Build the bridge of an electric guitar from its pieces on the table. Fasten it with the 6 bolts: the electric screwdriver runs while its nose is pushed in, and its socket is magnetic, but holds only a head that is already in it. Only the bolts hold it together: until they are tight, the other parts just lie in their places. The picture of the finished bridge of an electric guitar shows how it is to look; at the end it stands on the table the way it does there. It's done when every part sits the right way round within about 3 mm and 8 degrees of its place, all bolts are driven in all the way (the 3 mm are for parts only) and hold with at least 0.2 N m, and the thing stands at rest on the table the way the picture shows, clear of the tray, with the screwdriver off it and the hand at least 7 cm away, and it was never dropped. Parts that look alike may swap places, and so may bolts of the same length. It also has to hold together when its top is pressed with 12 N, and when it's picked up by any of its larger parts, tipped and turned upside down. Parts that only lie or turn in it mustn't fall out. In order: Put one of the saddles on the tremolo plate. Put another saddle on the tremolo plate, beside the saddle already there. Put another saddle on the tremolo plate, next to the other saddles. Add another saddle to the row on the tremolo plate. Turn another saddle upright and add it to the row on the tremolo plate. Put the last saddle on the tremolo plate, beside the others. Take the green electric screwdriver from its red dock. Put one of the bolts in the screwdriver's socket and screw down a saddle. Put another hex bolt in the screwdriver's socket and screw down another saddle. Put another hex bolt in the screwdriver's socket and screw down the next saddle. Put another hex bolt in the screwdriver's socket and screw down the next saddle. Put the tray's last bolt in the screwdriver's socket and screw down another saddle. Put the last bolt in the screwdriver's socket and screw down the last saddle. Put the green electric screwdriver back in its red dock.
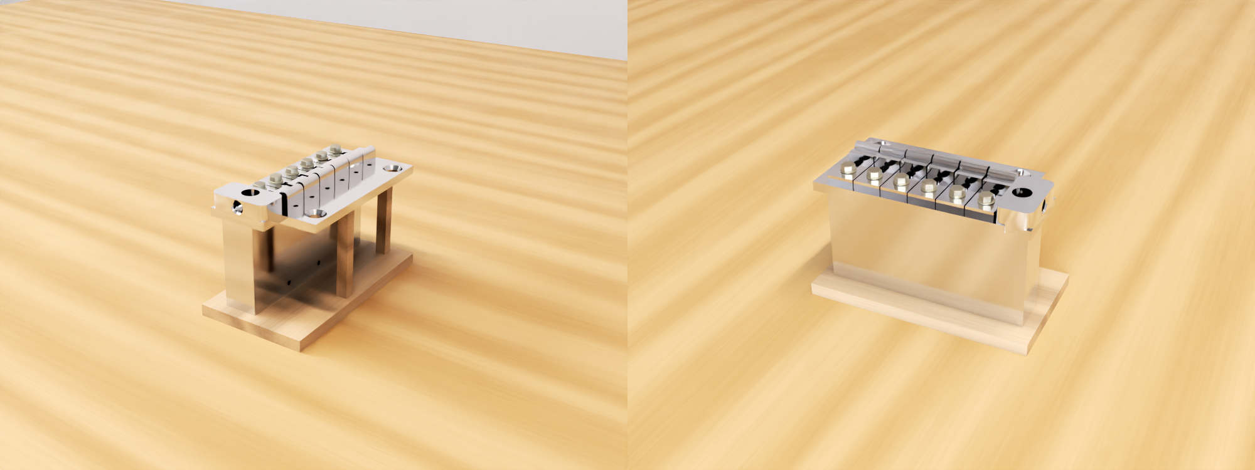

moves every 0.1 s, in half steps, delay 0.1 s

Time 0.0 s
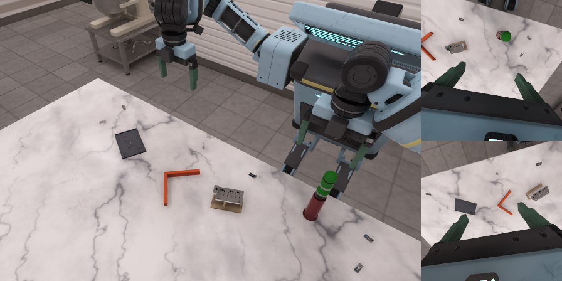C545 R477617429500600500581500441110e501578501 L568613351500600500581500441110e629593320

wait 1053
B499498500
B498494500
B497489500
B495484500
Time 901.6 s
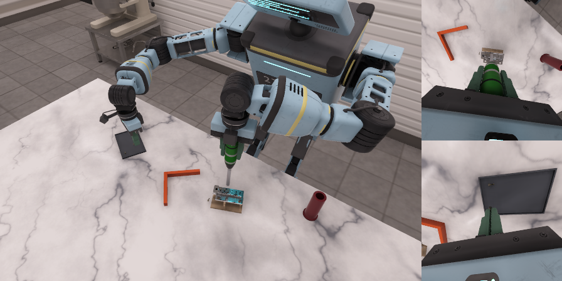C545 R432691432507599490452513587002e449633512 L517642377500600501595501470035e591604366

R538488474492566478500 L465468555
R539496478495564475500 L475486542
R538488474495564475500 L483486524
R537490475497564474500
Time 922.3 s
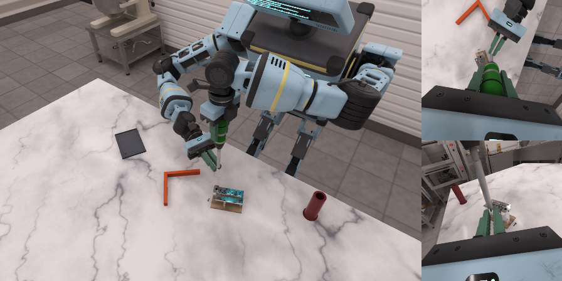C545 R509675389555520419417499444008e456652506 L509636389500600500566500575035e583594373

hold
hold
hold
hold
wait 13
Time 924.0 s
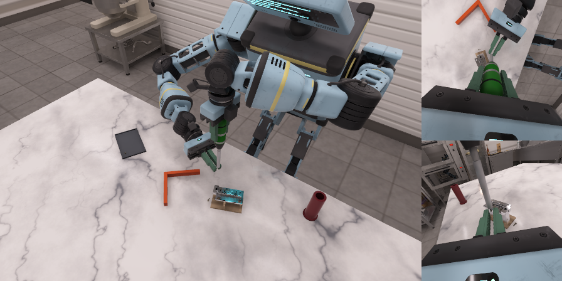C545 R509675389555520419417499444008e456652506 L509636389500600500566500575035e583594373

hold
hold
hold
hold
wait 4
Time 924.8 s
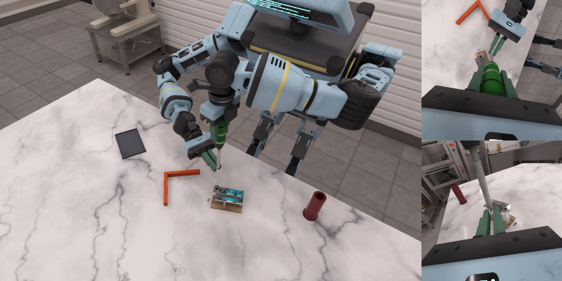C545 R509675389555520419417499444008e456652506 L509636389500600500566500575035e583594373

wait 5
R500500503
R498500504
R496500508 L501496502
R490502513 L501494502
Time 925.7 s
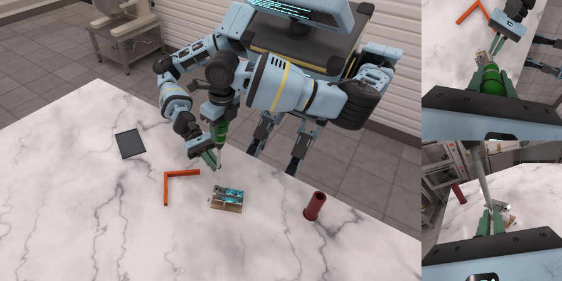C545 R509675389555520419417499444008e456652507 L509636389500600500566500575035e583594373

R482506520501500504511
R469510525501498514500 L503496497
R452512529504494527500 L510498490
R432514530507490541500e474436519 L518502478
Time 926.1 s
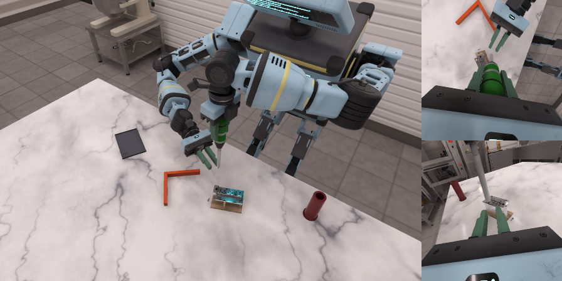C545 R505676393554523419418496443019e455651511 L509635389500600500566500575035e584594373

R416516533511486551500 L527508467
R404518538513480557500 L537512454
R401520540516478557500 L541514449
R401520540516474557500 L536516455
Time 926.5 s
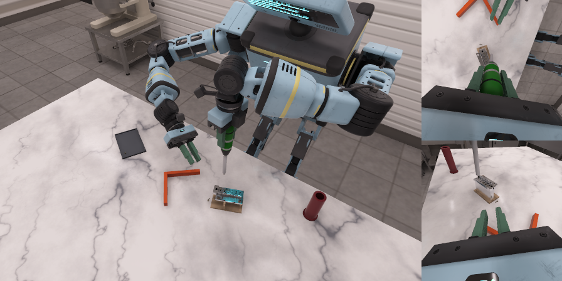C545 R487679401550547427430472434019e450637516 L515637382499600500566500575035e590596368

R402518539516472554500 L526518466
R402516539519468552500e492468491 L518518478
R404516538521466550500 L511514488
R406518536521464548500 L505508493
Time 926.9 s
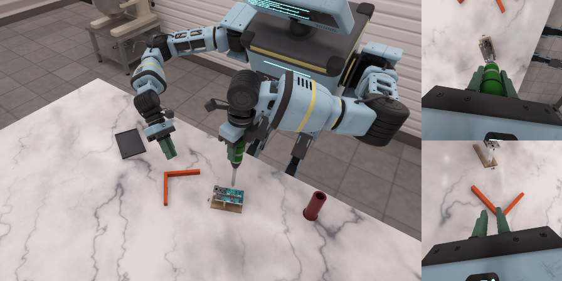C545 R466683409539573444460459418019e449630516 L521641374499600500566500575035e597599364

R407520535523460546500 L502504499
R401520534526458544500 L500502500
R398518537527458540500e498482457
R402518539528456537500
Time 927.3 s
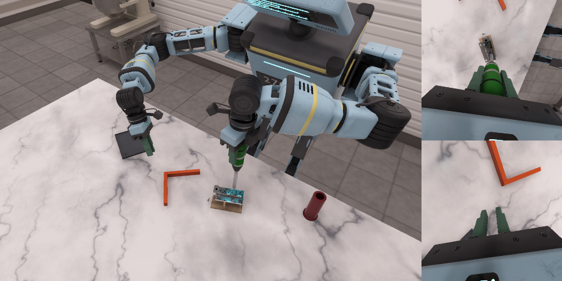C545 R445687417523592467500466406019e448627510 L522643373500600500566500575035e597600363

R410518538528456534500
R421520534527462527500
R435520525525468521500
R457520514516478513500
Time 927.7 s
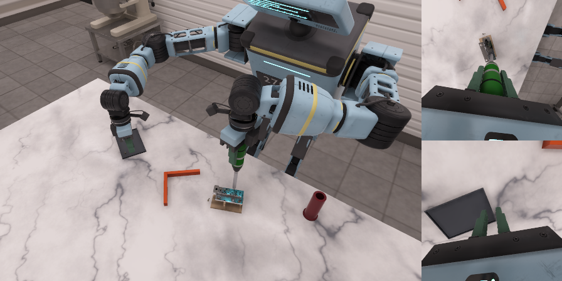C545 R427691425508599489531487406019e448625502 L521643373500600500566500575035e597599363

R477520506509488508500
R491516502
R499510498
hold
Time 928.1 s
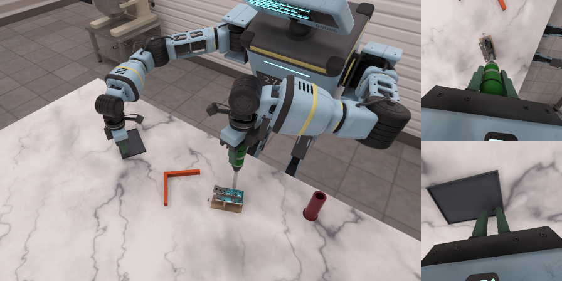C545 R418695428501600500545500411019e449626497 L521643373500600500566500575035e597599363

hold
hold
hold
hold
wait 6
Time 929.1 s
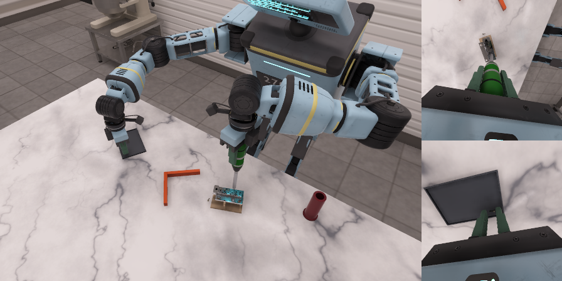C545 R419695428500600500545500410019e449626497 L521643373500600500566500575035e597599363

hold
hold
hold
hold
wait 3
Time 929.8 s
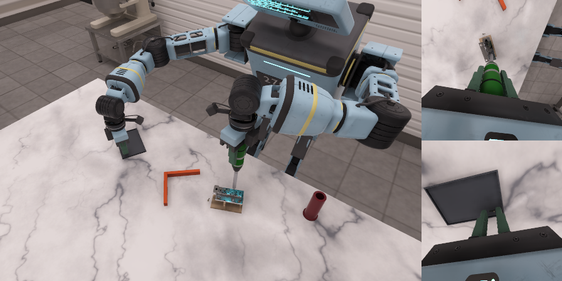C545 R419695428500600500545500410019e449626497 L521643373500600500566500575035e597599363

hold
hold
hold
hold
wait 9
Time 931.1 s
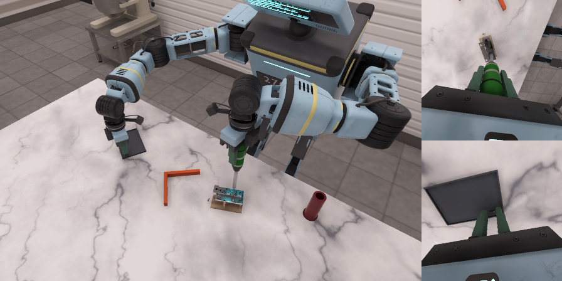C545 R419695428500600500545500410019e449626497 L521643373500600500566500575035e597599363

hold
hold
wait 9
R500502497
R500504497500502500500e500494497
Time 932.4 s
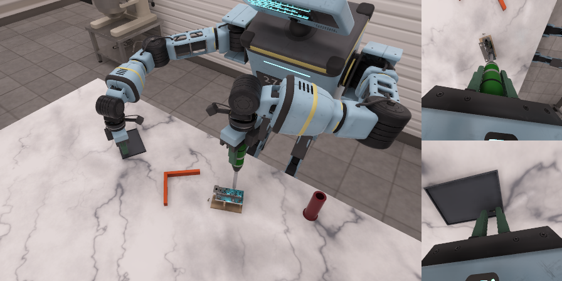C545 R419695428500600500545500410019e449626497 L521643373500600500566500575035e597599363

R500506500
R500504500498502501500
R500502500500502500500
R500500500500502500500
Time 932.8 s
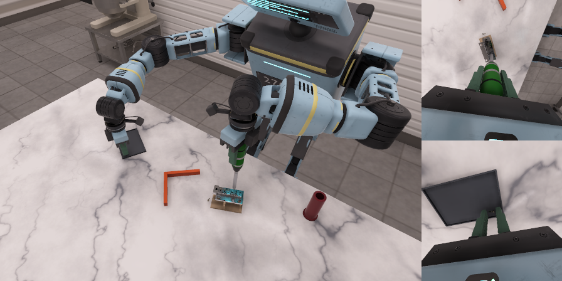C545 R419696427500600500543500410019e449625497 L521643373500600500566500575035e597600363

R500500500
hold
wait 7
R500502500
R500504500
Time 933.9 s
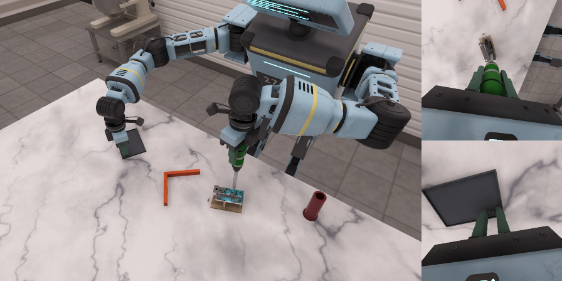C545 R418697427500600500543500410019e449626497 L521643373500600500566500575035e597600363

R498506501
R497508500
R497508500
R500506500
